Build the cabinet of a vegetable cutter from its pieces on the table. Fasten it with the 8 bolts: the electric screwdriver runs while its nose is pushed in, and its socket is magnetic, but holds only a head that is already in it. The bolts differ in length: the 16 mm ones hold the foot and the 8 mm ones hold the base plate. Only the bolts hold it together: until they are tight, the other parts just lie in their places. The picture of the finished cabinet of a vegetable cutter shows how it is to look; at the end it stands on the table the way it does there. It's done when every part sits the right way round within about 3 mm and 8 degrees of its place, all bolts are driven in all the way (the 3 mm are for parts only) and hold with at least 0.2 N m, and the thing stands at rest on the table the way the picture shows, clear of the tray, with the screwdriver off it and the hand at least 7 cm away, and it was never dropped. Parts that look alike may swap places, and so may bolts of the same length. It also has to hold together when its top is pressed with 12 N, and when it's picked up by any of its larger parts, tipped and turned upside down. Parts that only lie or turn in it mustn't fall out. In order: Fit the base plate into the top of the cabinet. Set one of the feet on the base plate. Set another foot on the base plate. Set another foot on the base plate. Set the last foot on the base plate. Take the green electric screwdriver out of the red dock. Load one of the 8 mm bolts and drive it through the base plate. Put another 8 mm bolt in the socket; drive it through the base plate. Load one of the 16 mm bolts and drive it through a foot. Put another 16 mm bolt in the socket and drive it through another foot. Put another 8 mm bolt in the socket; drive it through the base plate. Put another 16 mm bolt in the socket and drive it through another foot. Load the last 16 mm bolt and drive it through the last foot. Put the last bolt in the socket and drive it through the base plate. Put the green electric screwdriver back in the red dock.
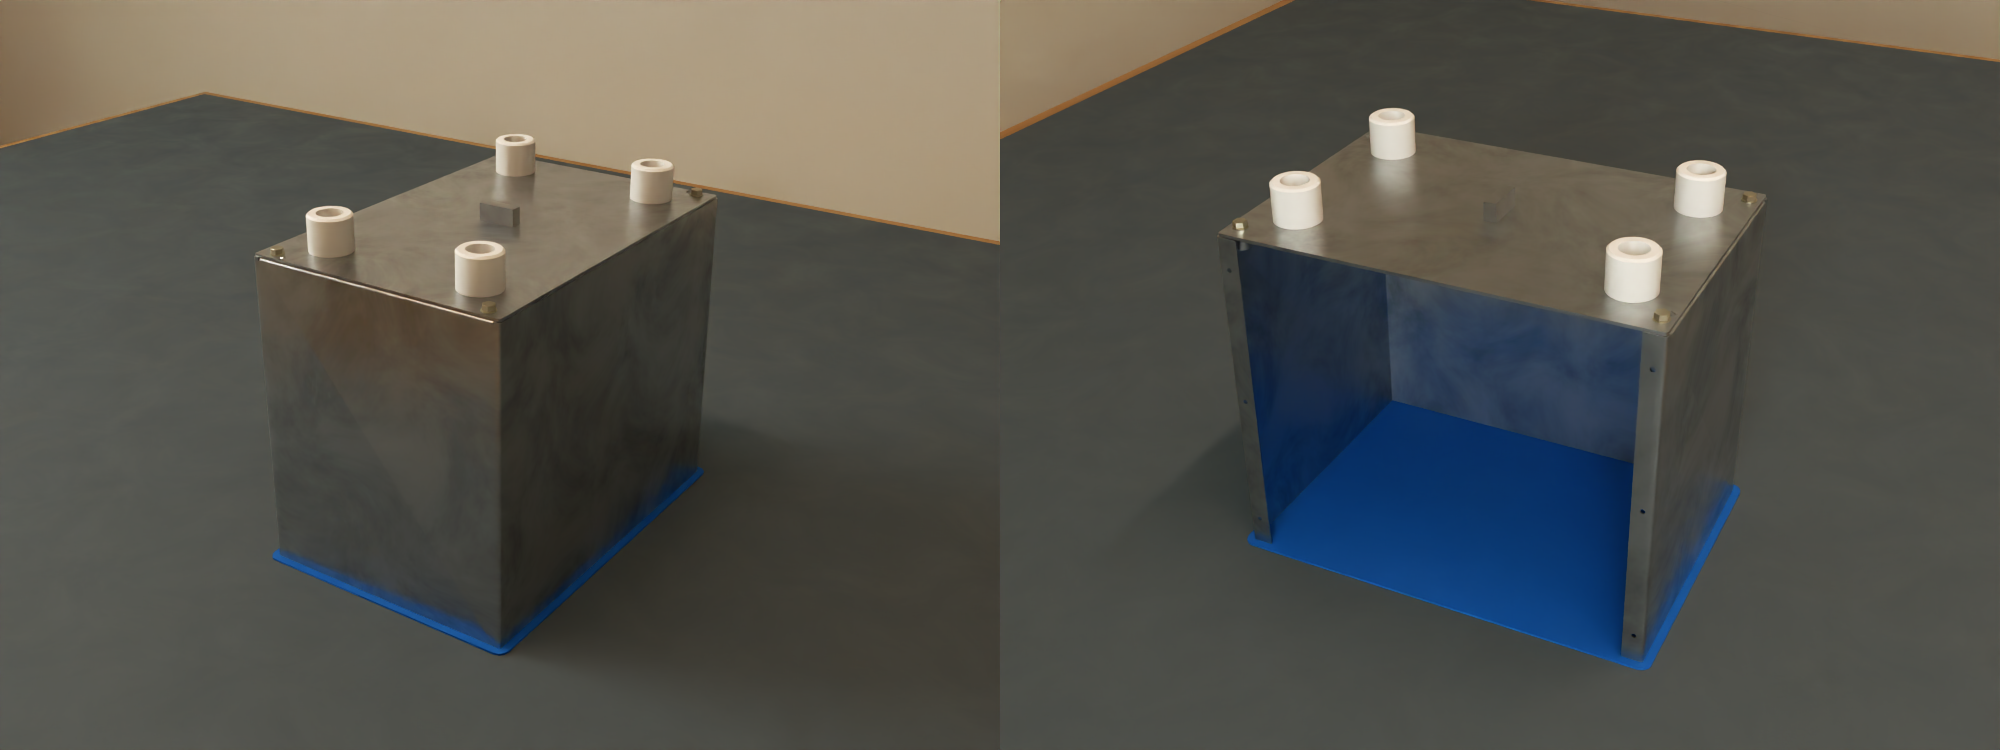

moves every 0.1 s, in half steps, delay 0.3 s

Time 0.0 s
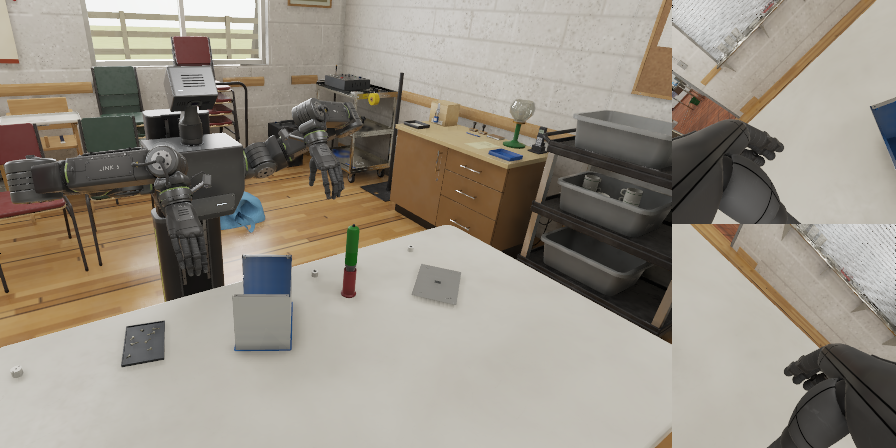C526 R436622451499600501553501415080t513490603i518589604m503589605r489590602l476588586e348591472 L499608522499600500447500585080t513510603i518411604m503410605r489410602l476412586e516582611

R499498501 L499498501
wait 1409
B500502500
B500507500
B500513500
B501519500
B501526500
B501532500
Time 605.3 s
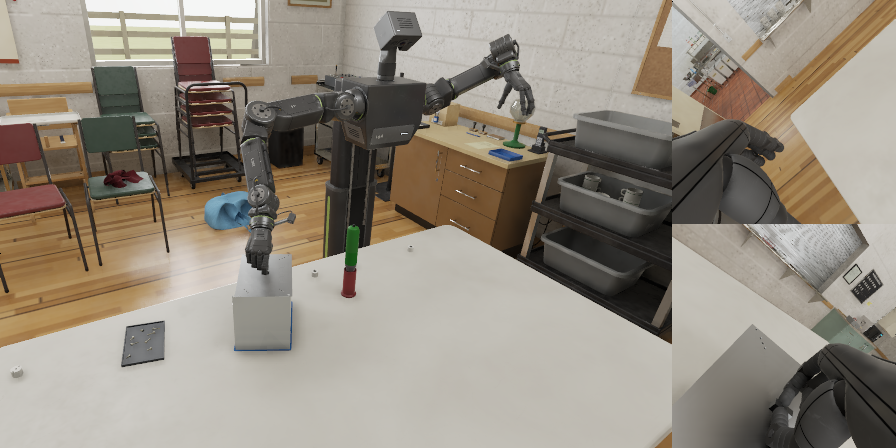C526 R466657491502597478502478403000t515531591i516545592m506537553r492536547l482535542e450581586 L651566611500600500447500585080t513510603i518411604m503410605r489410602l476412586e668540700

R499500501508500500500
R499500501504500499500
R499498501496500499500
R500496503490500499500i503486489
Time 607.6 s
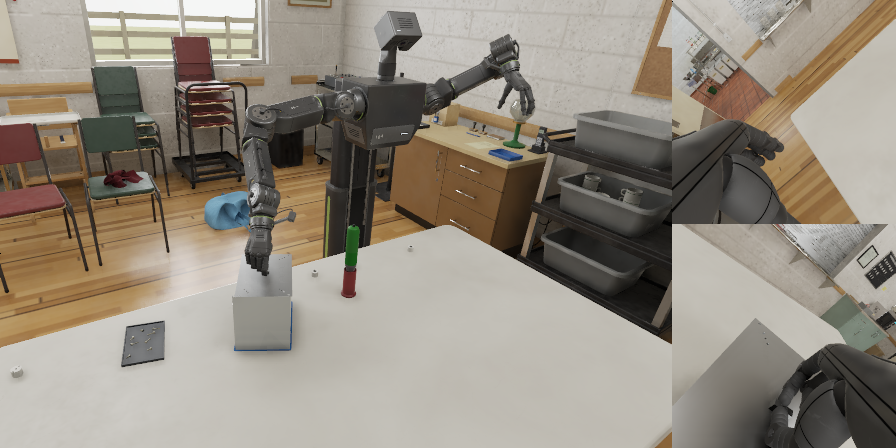C526 R466657491501599489501489401000t515531591i516545591m506537553r492536547l482535542e451583585 L652566611500600500447500585080t513510603i518411604m503410605r489410602l476412586e668540700

R497498506511500500500
R497498506508500500500
hold
hold
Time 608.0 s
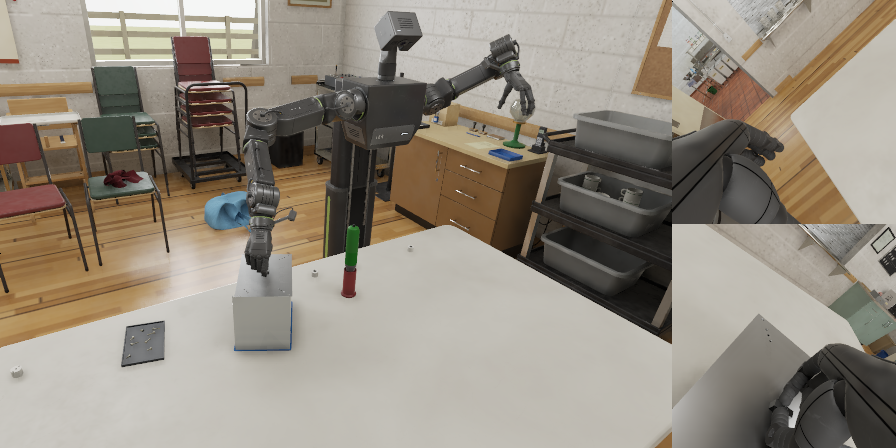C526 R466657492500600498500498400000t515531591i516545591m506537553r492536547l482535542e452585584 L652566611500600500447500585080t513510603i518411604m503410605r489410602l476412586e668540700

hold
hold
hold
hold
hold
hold
hold
hold
hold
hold
hold
hold
hold
hold
hold
hold
Rt502516489
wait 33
Ri503486491
hold
hold
hold
R497500506
hold
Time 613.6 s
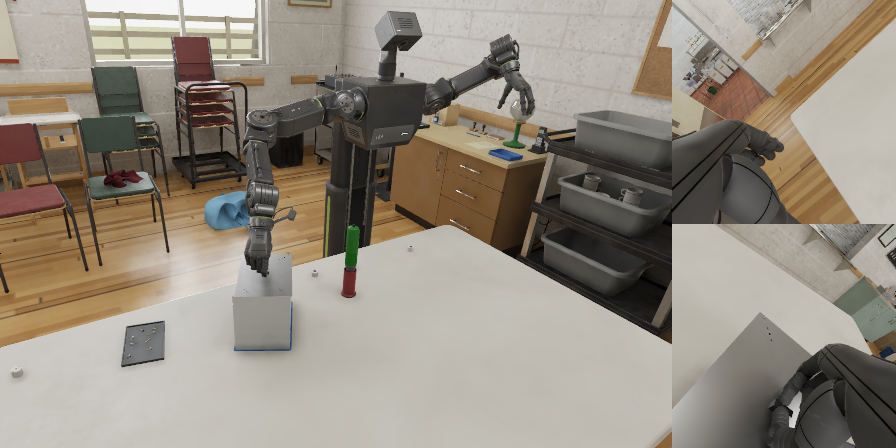C526 R466657492501600501500501400000t515531590i516545591m506537553r492536547l482535542e452586584 L651566611500600500447500585080t513510603i518411604m503410605r489410602l476412586e668540700

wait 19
Rt501509494i501492495
Rt500501500i500499500
Rt500499500i500501500
Rt500498500i500501500
Rt500497500i500502500
Rt500497500i500502500
Rt500495500i499507500m500499503r500499502l500499501
Rm500500505r500499503l500498504
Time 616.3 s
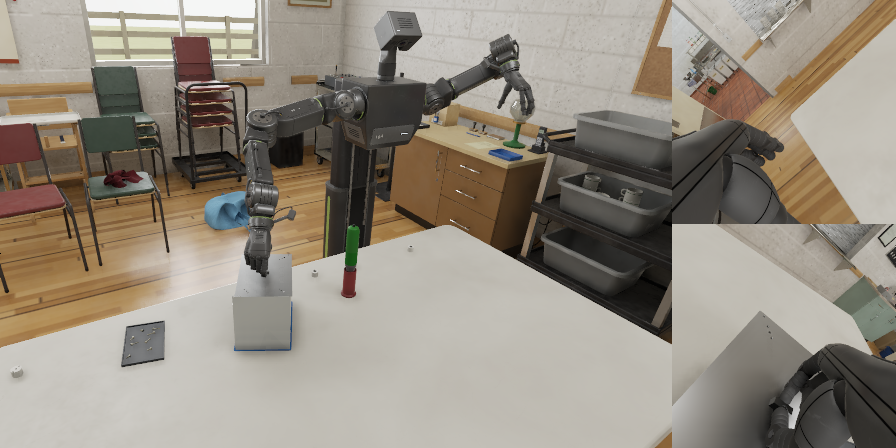C526 R466658492500600501500501400000t514530591i515547592m506537553r492536547l482535542e452586584 L651566611500600500447500585080t513510603i518411604m503410605r489410602l476412586e668540700

Rt500498500i499504500m500500506l500499503
Rm499500505r500499505l501499505
Rm499500505
Rr500500504l500499503
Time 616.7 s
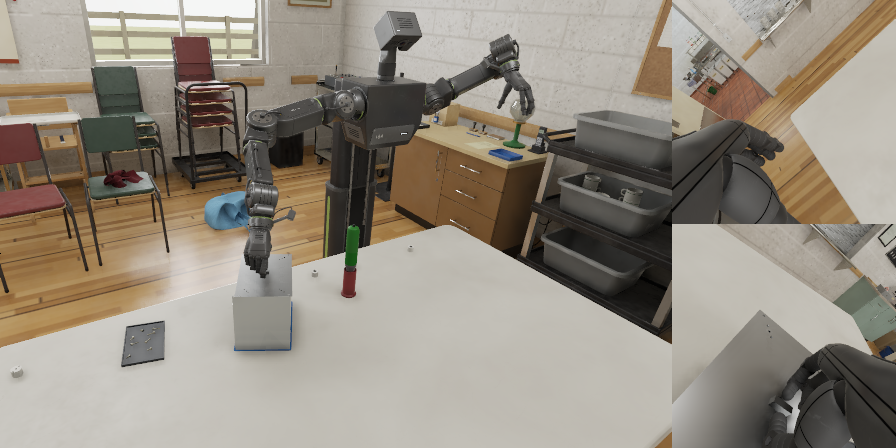C526 R465658492500600501500501400007t514525590i515554592m506537556r492535550l482534545e452586584 L651566611500600500447500585080t513510603i518411604m503410605r489410602l476412586e668540700

Rm500500502r500500502
R500496503l500500501
R500492503
R500484503
R500478503l500500501
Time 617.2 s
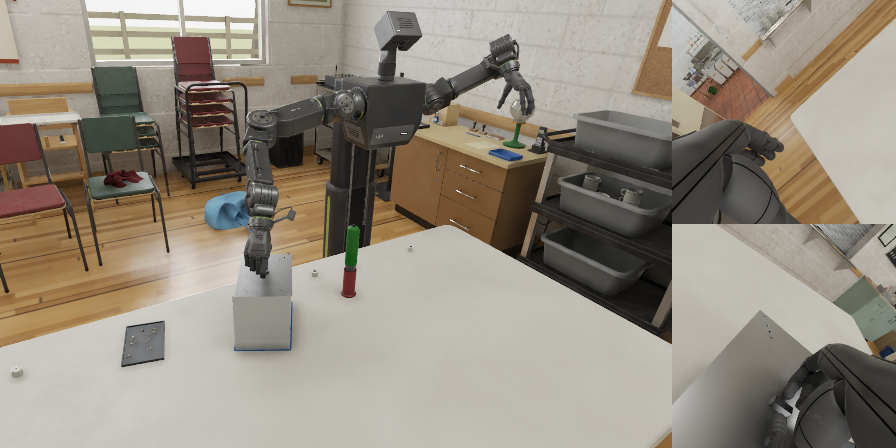C526 R465658492500600501500501400008t514525590i515554592m505537562r492534555l482533549e452586584 L651566611500600500447500585080t513510603i518411604m503410605r489410602l476412586e668540700

R500478503
R501482504
hold
hold
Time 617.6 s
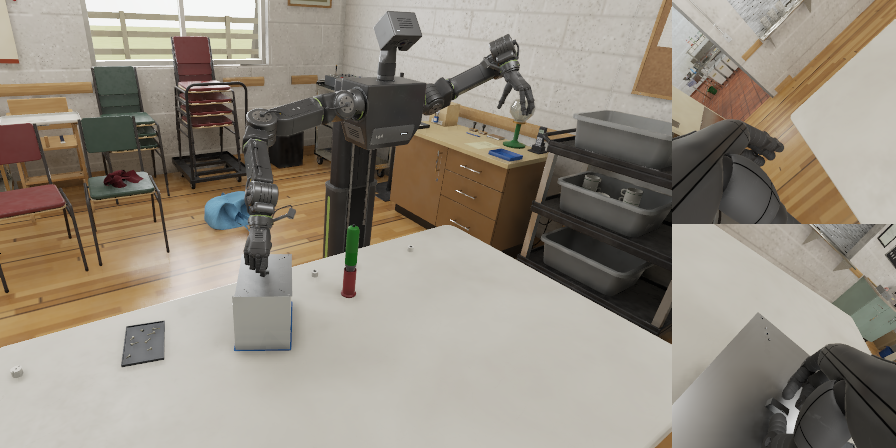C526 R465656492500600501500501400007t514525591i515554592m505537562r492534555l482533550e452585584 L651566611500600500447500585080t513510603i518411604m503410605r489410602l476412586e668540700

hold
hold
hold
hold
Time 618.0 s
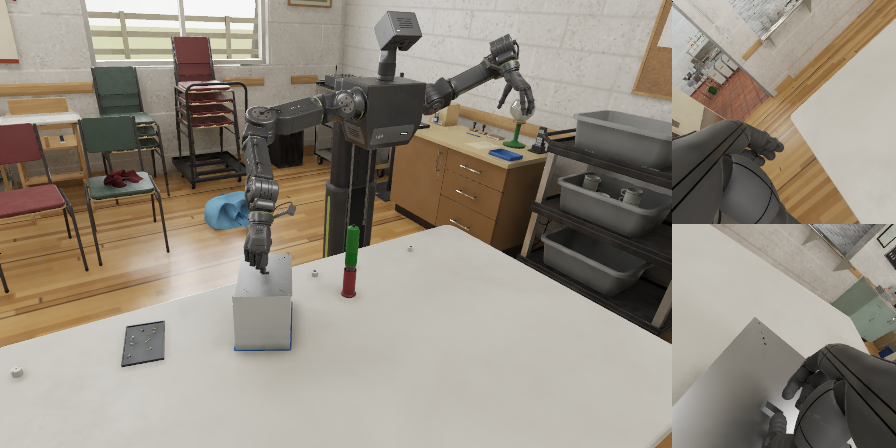C526 R466654492500600501500501400007t514525591i515554592m505537562r492534555l482533550e451584584 L651566611500600500447500585080t513510603i518411604m503410605r489410602l476412586e668540700

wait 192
R500500503500498500500
R501504501500494500500
R501510501500490500500
R504516501499486501500
R504518501499488501500
R501516501
R500510503500496500500
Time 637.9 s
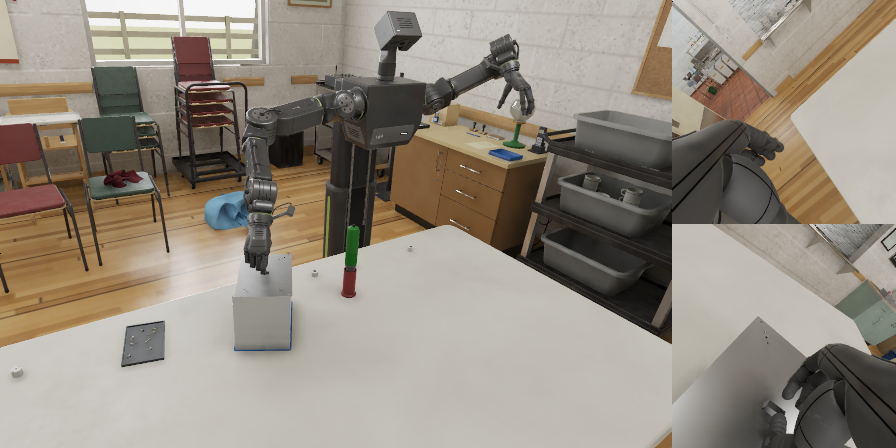C526 R466655492500600501504501400007t514525591i515554592m505537562r492534555l482533550e452584584 L651566611500600500447500585080t513510603i518411604m503410605r489410602l476412586e668540700

R500506503
hold
hold
hold
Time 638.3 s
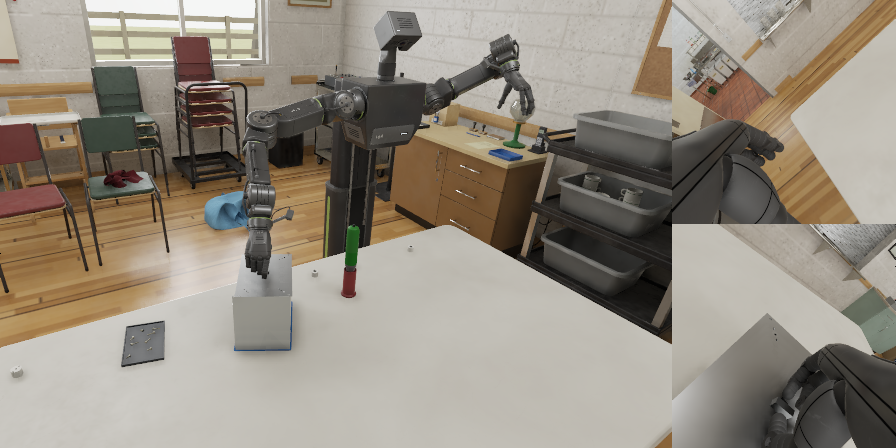C526 R466658492500600501508501400007t514525591i515554592m505537562r492534555l482533550e452587584 L651566611500600500447500585080t513510603i518411604m503410605r489410602l476412586e668540700

hold
hold
R501502504
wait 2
R500502503t500501500i500498501
Rt500504500i500495501
R500504503
Ri500495500
Rt500502500i500495500
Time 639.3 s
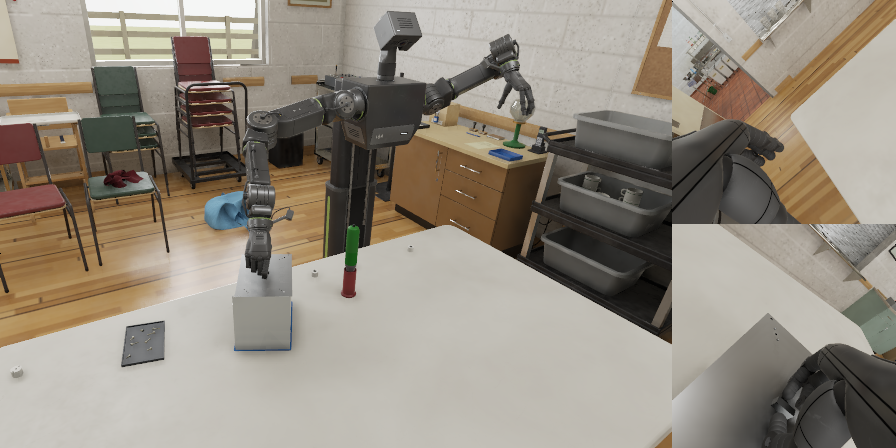C526 R466658492500600501509501400007t514526590i515553591m505537562r492534555l482533550e452587584 L651566611500600500447500585080t513510603i518411604m503410605r489410602l476412586e668540700

R501502504t500502500
Rt500502500i500496501
R500504503t500503500i500501501
Rt500502499i500498499
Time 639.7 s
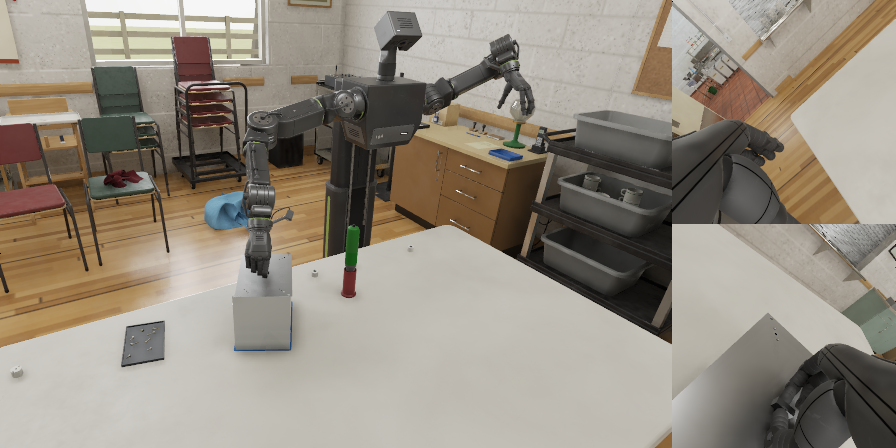C526 R466658492500600501509501400000t514529590i515548591m505537562r492534555l482533550e453587584 L651566611500600500447500585080t513510603i518411604m503410605r489410602l476412586e668540700

Rt501508495i501493495m500500498r500500499l500500498
Rt502513492i503487492m500500497r500500497l501500498
Rt502514491i503486491
Rt502515491i503486491m500500497l501500498
Ri503485491r500500498
Rm500500497r500500498l500500498
R501504504r500500498l500500498
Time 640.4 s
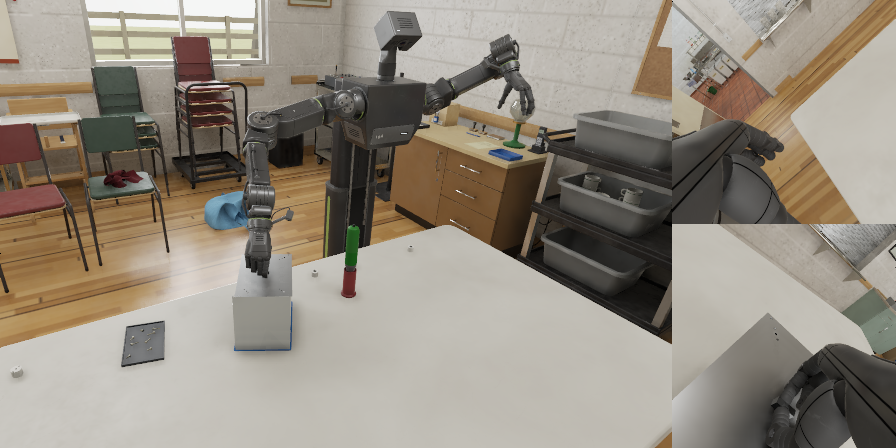C526 R466658492500600500509500400000t514531590i516546591m505537560r492534553l482533549e453587584 L652566611500600500447500585080t513510603i518411604m503410605r489410602l476412586e668540700

Rm500500497r500500498
Rr500500498l500500498
Rm500500498
Rm500501498r499501498l500501498
hold
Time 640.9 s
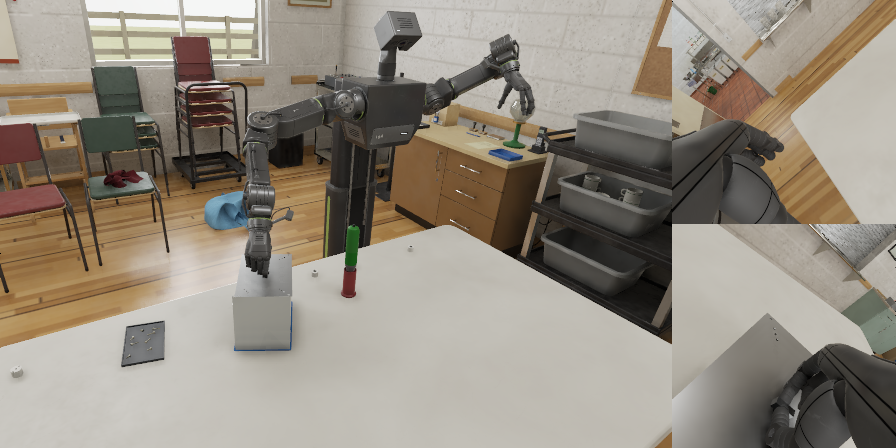C526 R466658492500600500509500400000t515531590i516545591m505537555r492534550l482533546e453587584 L651566611500600500447500585080t513510603i518411604m503410605r489410602l476412586e668540700

hold
Rr500501499l500501499
hold
Rr500501499
Rr500501500
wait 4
R501504504500500500500
R501504504497500500500
R501502504493500499500
R501500504487500499500
R500500506484500499500
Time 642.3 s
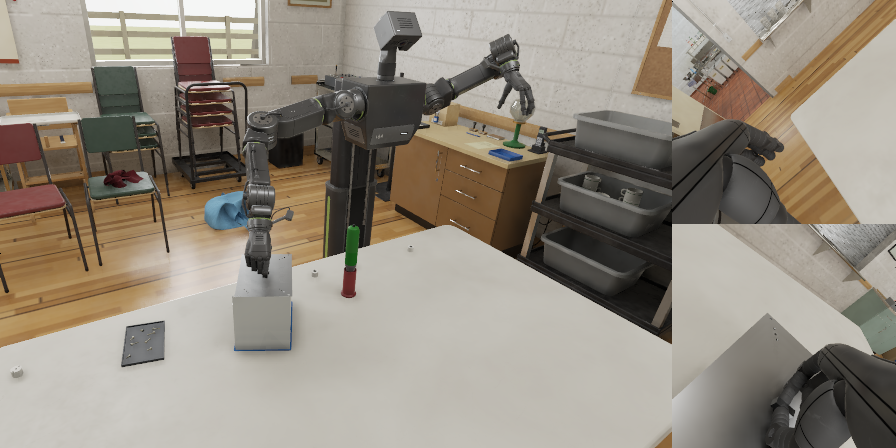C526 R466658492500600500509500400000t515531590i516545591m505538553r492536547l482535543e453587584 L651566611500600500447500585080t513510603i518411604m503410605r489410602l476412586e668540700

R500498506482500499500
R499496504482500499500i503486489
R500496503482500499500
R500494503483500497500
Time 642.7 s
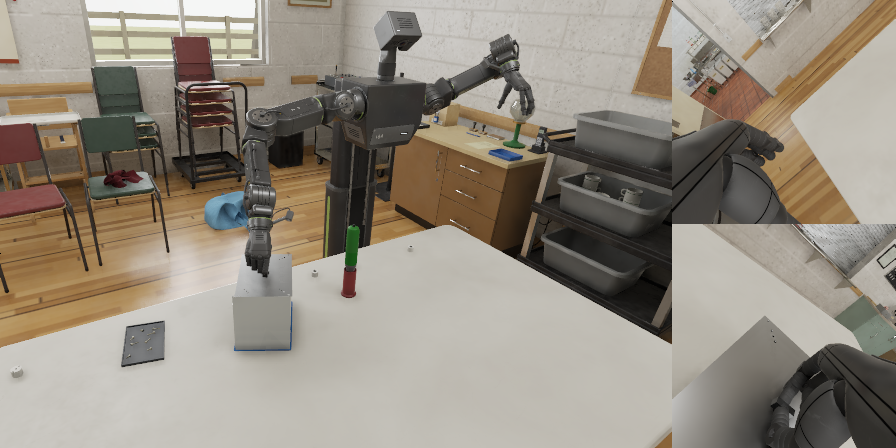C526 R466658492501600493508493401000t515531590i516545592m505538553r492536547l482535543e451585585 L651566611500600500447500585080t513510603i518411604m503410605r489410602l476412586e668540700

R501494504486500497500i503485489
R501494504490500499500
hold
hold
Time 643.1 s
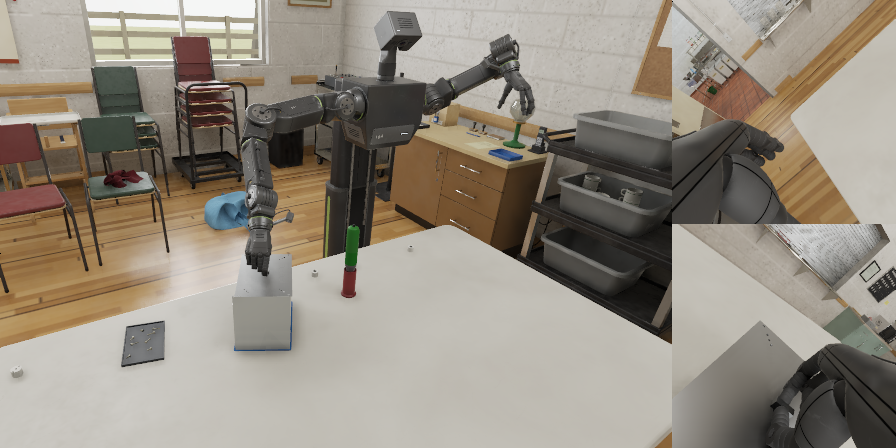C526 R466658491501599484508483402000t515531590i516545592m505538553r492536547l482535543e450582586 L651566611500600500447500585080t513510603i518411604m503410605r489410602l476412586e668540700

R501496501497498500500
hold
Ri503485488
hold
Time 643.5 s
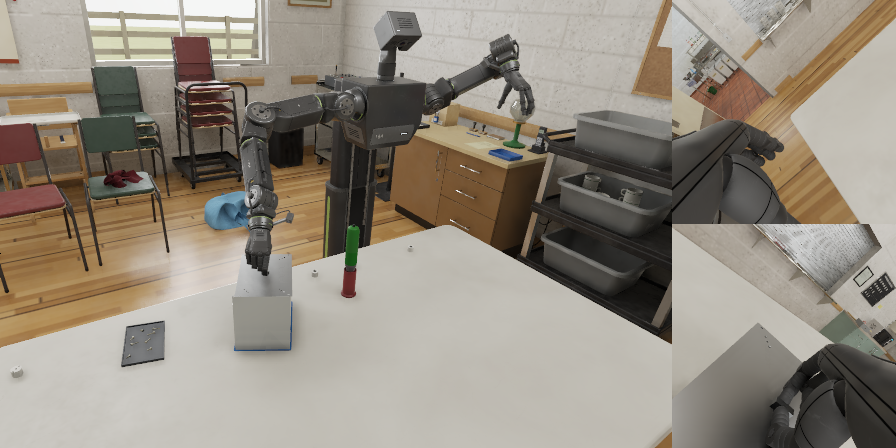C526 R466658491502598481508481402000t515531590i516545592m505538553r492536547l482535543e450581586 L651566611500600500447500585080t513510603i518411604m503410605r489410602l476412586e668540700

hold
Rt502515491
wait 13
Ri503485487
hold
hold
hold
hold
hold
hold
hold
hold
hold
Rt502515492
hold
R501494501
hold
hold
R500492503
hold
hold
hold
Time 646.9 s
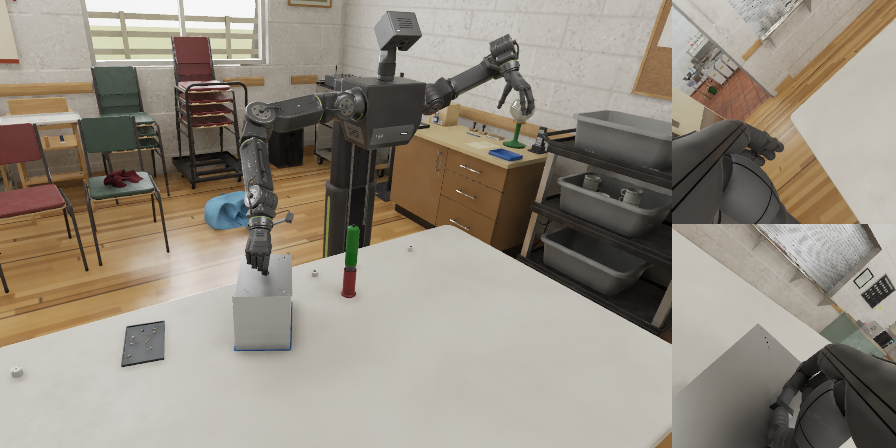C526 R466658491502598480508480402000t515531591i516545592m505538553r492536547l482535543e450581586 L651566611500600500447500585080t513510603i518411604m503410605r489410602l476412586e668540700

hold
hold
hold
hold
hold
Rt502516491
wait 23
R501494501
R501492501
hold
R500492503
hold
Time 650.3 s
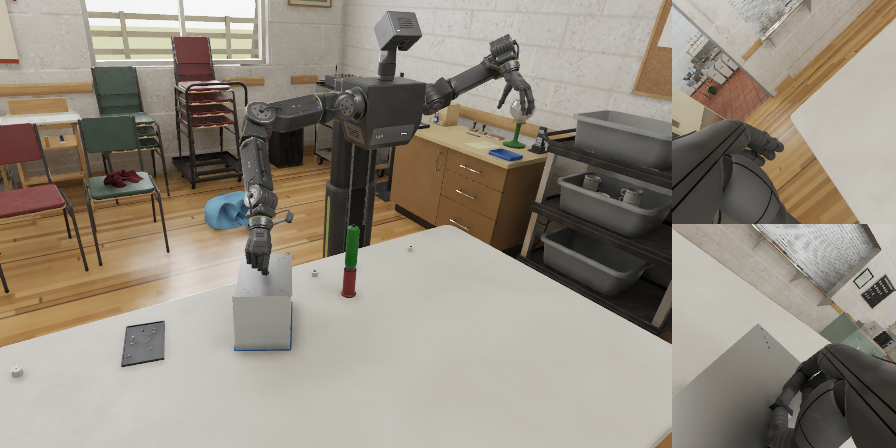C526 R466657491502598480508480402000t515530591i516545592m505538553r492536547l482535543e450581586 L651566611500600500447500585080t513510603i518411604m503410605r489410602l476412586e668540700

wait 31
R500492503
hold
hold
R501490501
hold
hold
Rt502517489
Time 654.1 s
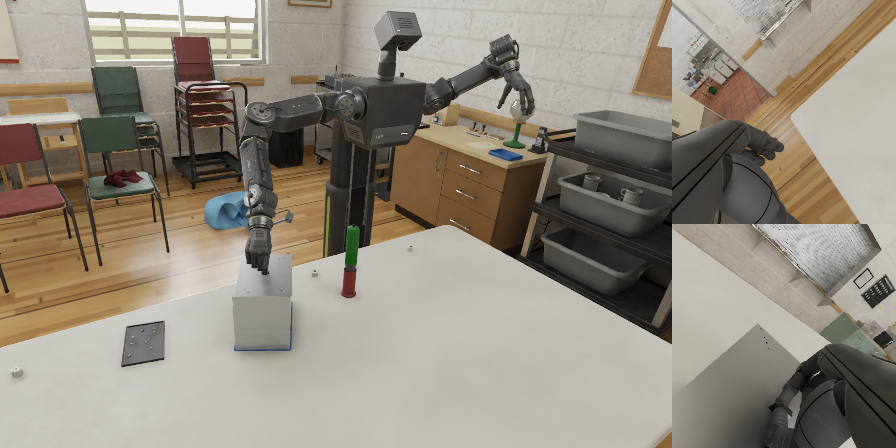C526 R466657491502598480508480402000t515530591i516544592m505538553r492536547l482535543e450581586 L651566611500600500447500585080t513510603i518411604m503410605r489410602l476412586e668540700

Ri503487489
hold
hold
Rt503518488
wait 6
Ri503487490
hold
hold
hold
R501494504
hold
hold
Rt502518487
